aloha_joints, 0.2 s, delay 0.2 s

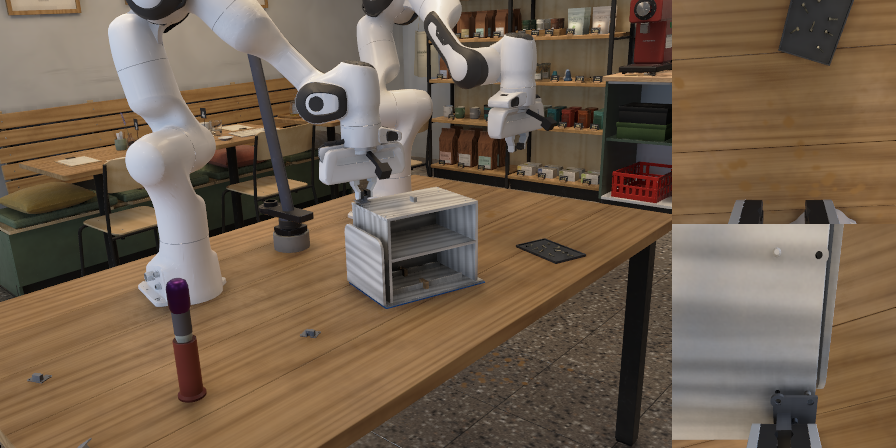R joints 28 -13 19 151 6 42 59, 348 -63 980, 0 0 -100, -31 -95 0, 7. L joints 28 -29 -41 155 -25 51 -177, 431 439 1008, 0 0 -100, -7 -100 0, 24. Camera 1325 -1063 1343, -70 65 -30, 69 72 -6
[0.486, -0.513, -0.722, 2.705, -0.436, 0.883, -3.089, 0.30, 0.482, -0.235, 0.329, 2.639, 0.113, 0.731, 1.034, 0.09]

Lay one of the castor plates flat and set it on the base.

[0.486, -0.514, -0.722, 2.705, -0.436, 0.884, -3.089, 0.30, 0.480, -0.220, 0.332, 2.644, 0.109, 0.710, 1.037, 0.00]
